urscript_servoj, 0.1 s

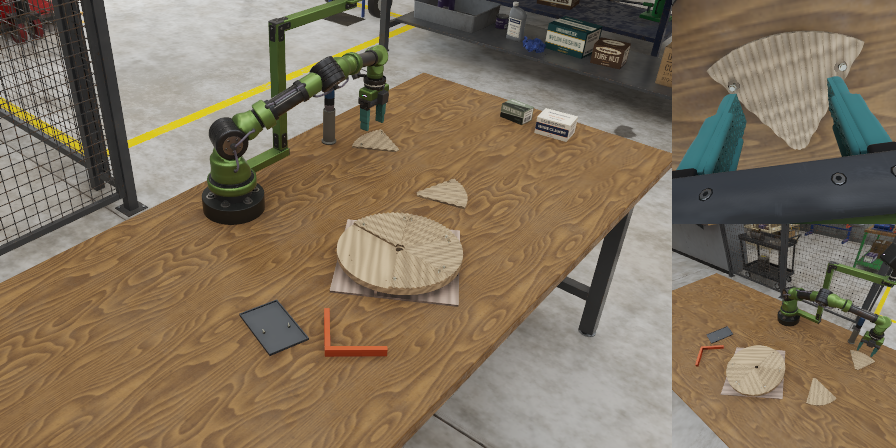R joints -64 63 51 59 -72 91 79, 37 561 69, -1 0 -100, -2 100 0, 68. Camera 1272 -1065 1079, -53 63 -57, 76 65 2
servoj([-1.1086, 1.0980, 0.8929, 1.0216, -1.2639, 1.5835, 1.3725])
rq_move(71)

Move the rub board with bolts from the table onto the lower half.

servoj([-1.0874, 1.1519, 0.9582, 1.0317, -1.3550, 1.5788, 1.4109])
